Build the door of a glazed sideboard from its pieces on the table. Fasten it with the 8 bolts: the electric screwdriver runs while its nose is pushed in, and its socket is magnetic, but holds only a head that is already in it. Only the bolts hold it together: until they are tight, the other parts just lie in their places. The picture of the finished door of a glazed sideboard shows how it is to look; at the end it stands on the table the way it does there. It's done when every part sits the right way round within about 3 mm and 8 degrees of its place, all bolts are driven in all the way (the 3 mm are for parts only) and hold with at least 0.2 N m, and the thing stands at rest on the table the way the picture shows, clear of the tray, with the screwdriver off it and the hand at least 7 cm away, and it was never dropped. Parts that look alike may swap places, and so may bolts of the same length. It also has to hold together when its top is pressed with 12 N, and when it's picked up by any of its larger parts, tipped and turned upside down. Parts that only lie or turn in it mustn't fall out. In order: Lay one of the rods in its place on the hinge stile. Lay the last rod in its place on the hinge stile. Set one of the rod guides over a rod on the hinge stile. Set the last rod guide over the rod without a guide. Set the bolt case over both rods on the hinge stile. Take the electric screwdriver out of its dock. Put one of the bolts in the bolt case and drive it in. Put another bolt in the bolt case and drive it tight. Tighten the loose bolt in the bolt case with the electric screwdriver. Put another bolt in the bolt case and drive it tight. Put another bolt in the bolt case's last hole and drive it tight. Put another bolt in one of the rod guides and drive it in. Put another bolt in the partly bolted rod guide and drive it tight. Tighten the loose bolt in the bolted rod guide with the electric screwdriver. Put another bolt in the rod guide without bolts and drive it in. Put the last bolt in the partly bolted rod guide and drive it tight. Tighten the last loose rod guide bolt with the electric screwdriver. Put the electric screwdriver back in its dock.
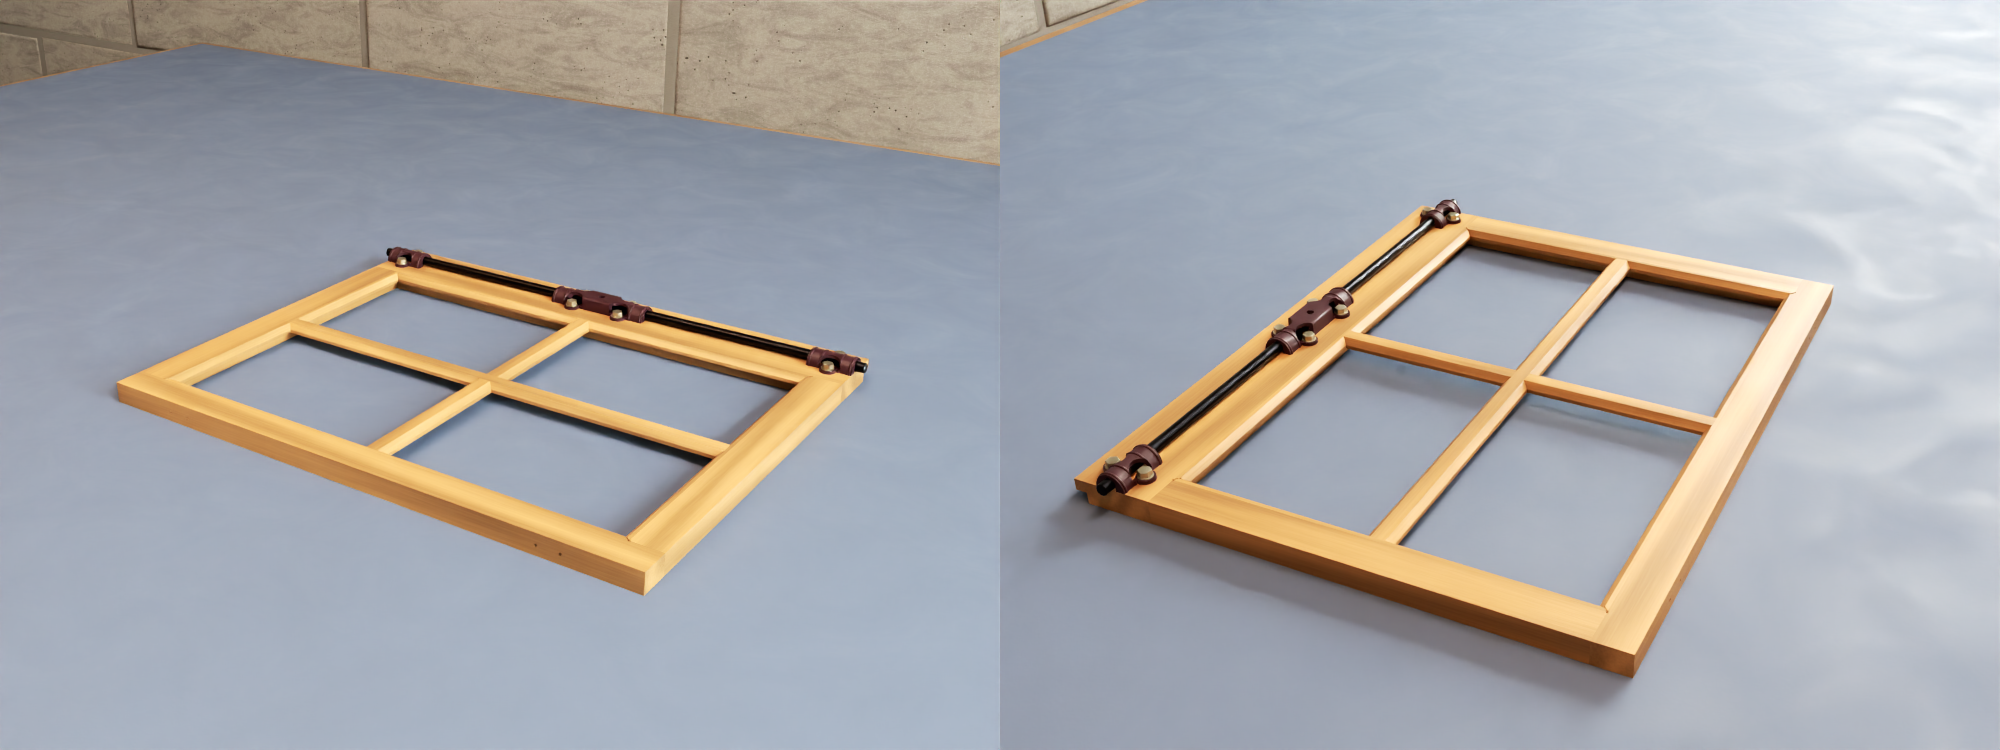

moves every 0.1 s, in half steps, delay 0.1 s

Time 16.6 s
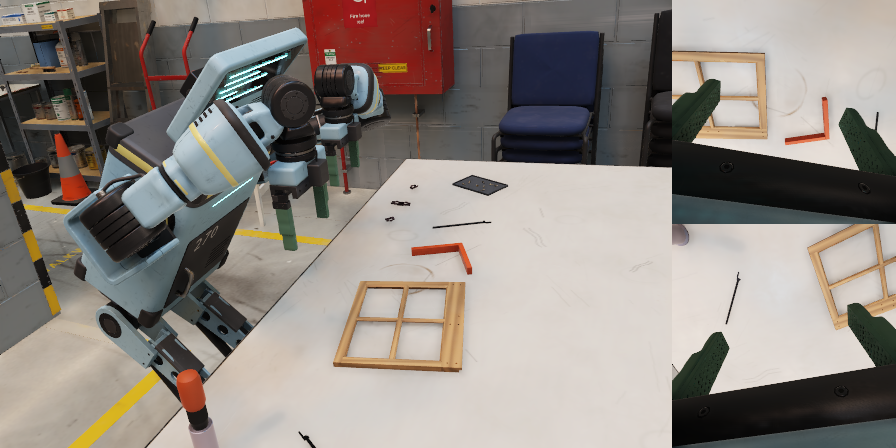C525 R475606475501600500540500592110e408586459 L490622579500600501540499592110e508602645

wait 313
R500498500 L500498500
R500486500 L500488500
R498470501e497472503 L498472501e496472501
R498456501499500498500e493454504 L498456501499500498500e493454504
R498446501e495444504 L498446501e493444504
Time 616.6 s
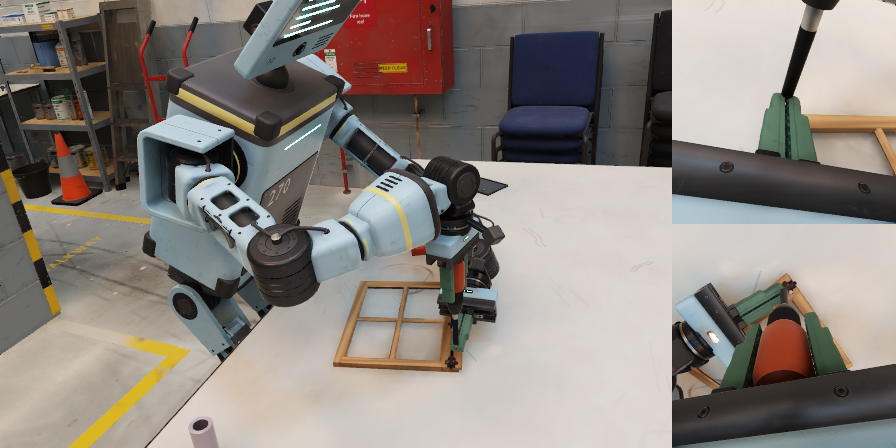C525 R535648483499600500442500419038e468608449 L535678483462535414409500540002e531643602

hold
R501498502 L500502500500500500514
L500502500500500500507
hold
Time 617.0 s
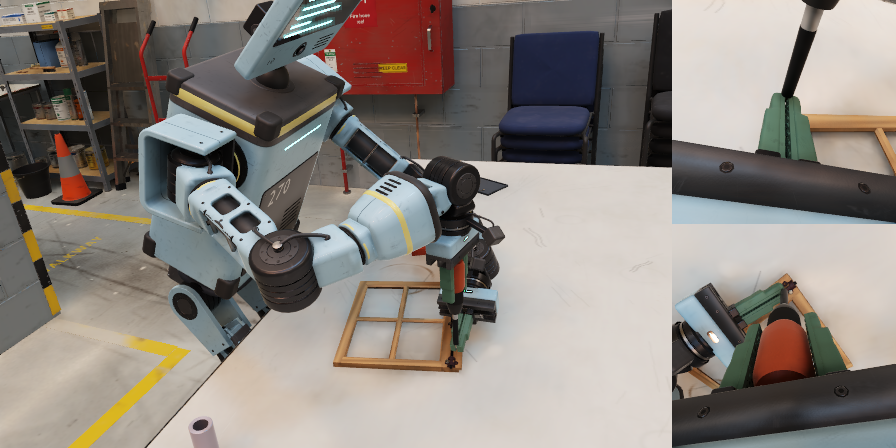C525 R535648483499600501442500419038e468608449 L535678483462535414409500540011e530643602

hold
hold
hold
L501500502
L503500512
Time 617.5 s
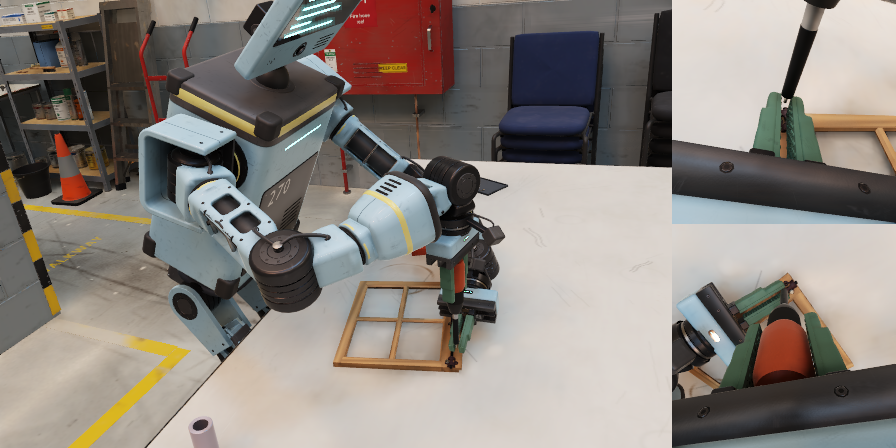C525 R535648483499600501442500419038e468608449 L535678483462535414409500540007e530643602

L501504520504500499500
L488508526515500494500
L476508527524500489500
L471508524526500489500
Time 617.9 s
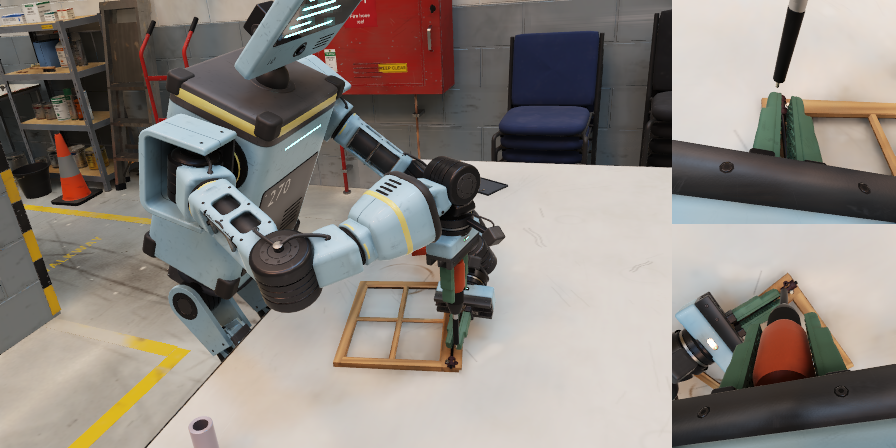C525 R535648483499600501442500419038e468608449 L533679489464545418408500540007e536640608

R500500500 L472512518522500490500
R500506500 L480514512517498493500
R500512500 L491516507510498497500
R498516501 L497512503504500499500
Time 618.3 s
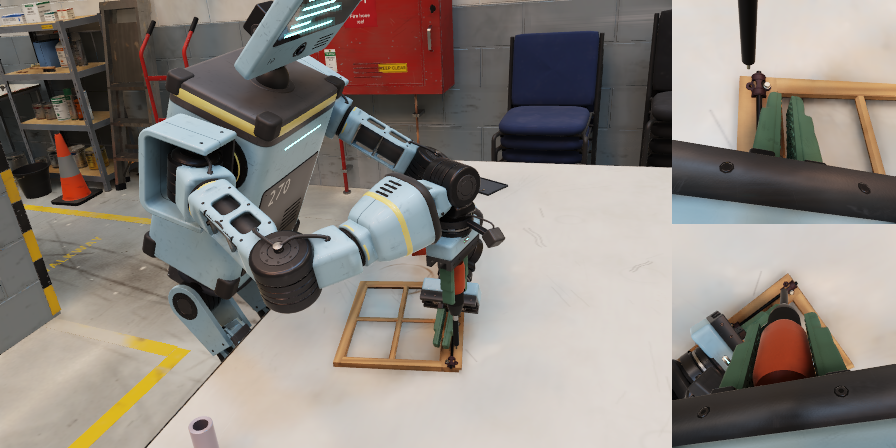C525 R536649483499600501442500419038e468609449 L529682492468557424408500539007e540634608

R498518499 L498510501
R498514499
R498508499
hold
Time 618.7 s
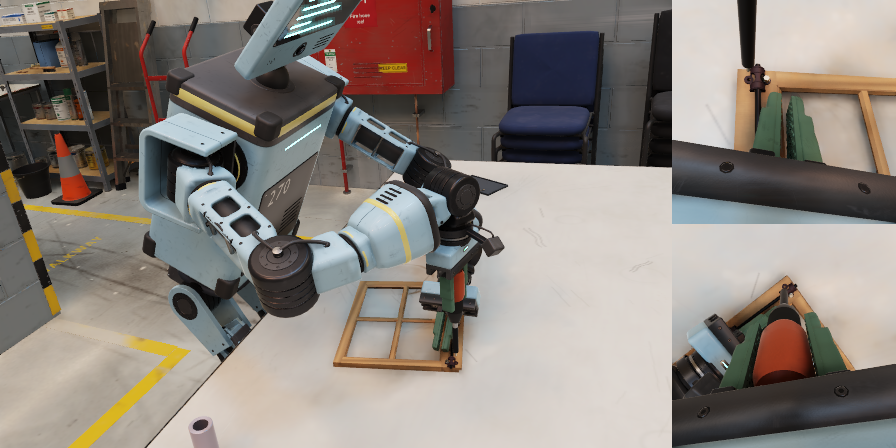C525 R535653483499600501442500419038e467611449 L529684492468557425408500539007e540635608

hold
hold
hold
hold
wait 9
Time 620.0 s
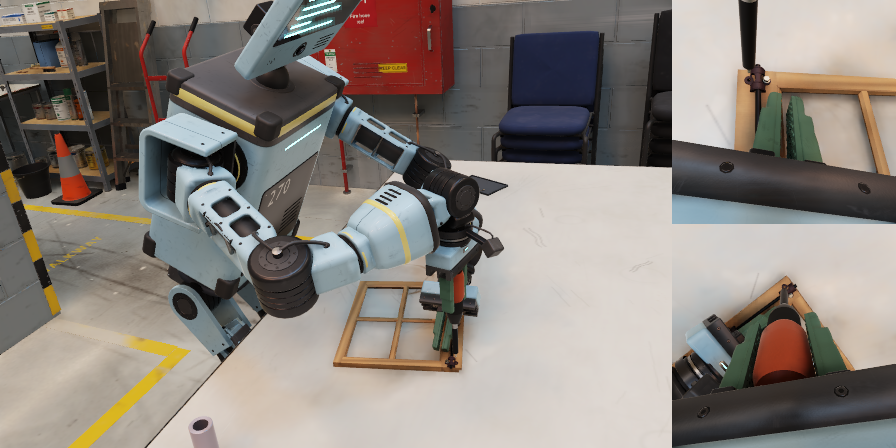C525 R535653483499600501442500419038e467611449 L529684492468557425408500539007e540635608

hold
hold
hold
hold
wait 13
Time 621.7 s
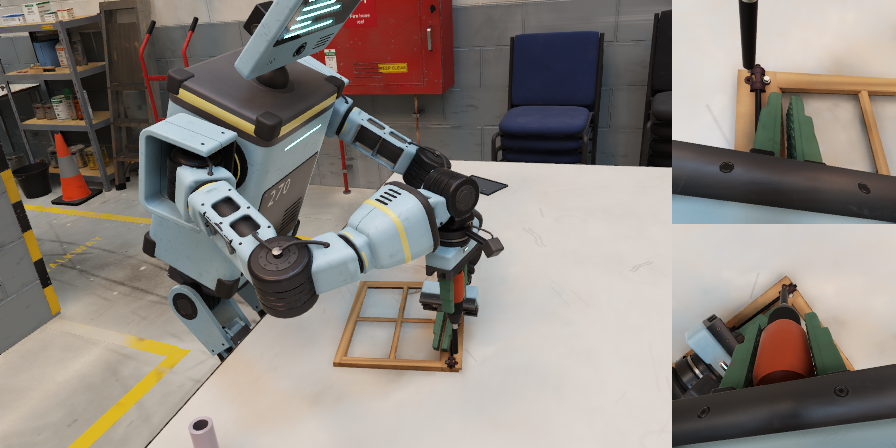C525 R535653483499600501442500419038e467611449 L529684492468557425408500539007e540635608

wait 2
R500500500
R500504500
R498506501
R498506501
R500506500
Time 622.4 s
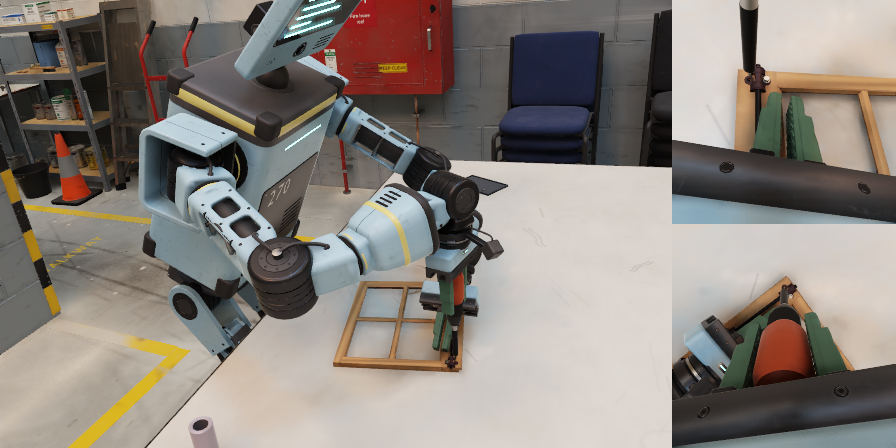C525 R535654483500600501442500419038e467611449 L529684492468557425408500539007e540635608

R500508500
R500506500
R500504500
R500502500
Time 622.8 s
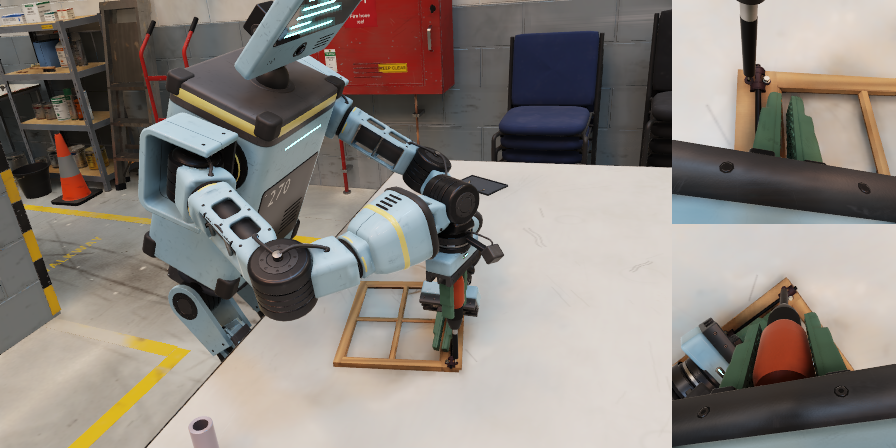C525 R535656483499600501442500419038e466612449 L529684492468557425408500539007e540635608

R498502501
hold
R500502500
R502502499
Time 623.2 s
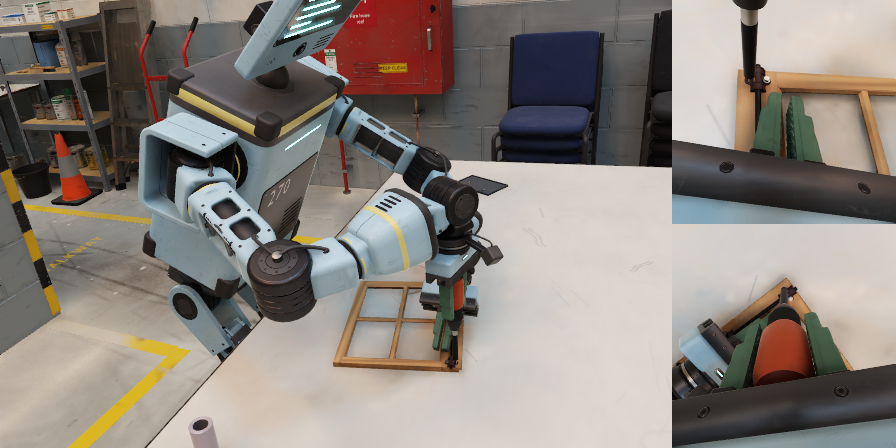C525 R535657483500600501442500419038e466612449 L529684492468557425408500539007e540635608

R502502499
hold
R501502502
R501502502
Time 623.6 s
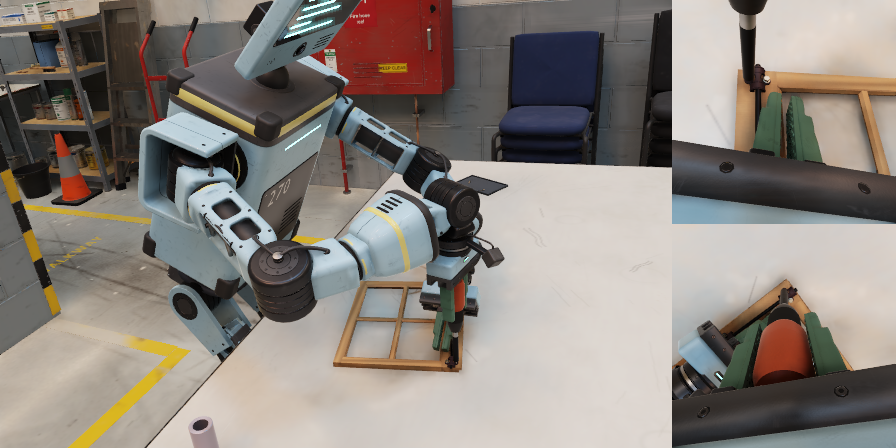C525 R535657483499600501442500419038e466613449 L529684492468557425408500539007e540635608

R501502502
R500498500
hold
hold
